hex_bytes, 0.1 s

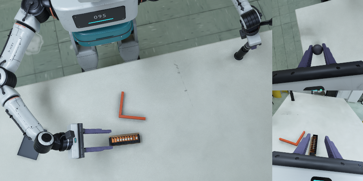R -107 1082 107, 82 56 10, 12 0 -99, 54. L 560 1120 566, 43 90 7, 15 0 -99, 35. Base. Camera 1278, 1 96 28, 100 -1 0

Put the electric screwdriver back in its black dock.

8008008008008008009327ED7F981F800800800CC3800800800
